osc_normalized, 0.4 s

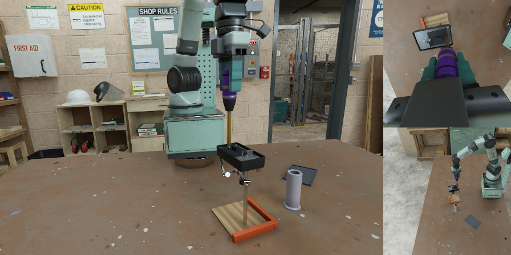R 391 69 364, -1 0 -100, -96 -27 1, 36. Camera 917 -73 391, -97 7 -24, 8 100 -4

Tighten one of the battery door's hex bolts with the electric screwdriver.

[-0.015, 0.016, 0.000, 0.000, 0.000, 0.000, 0.44]
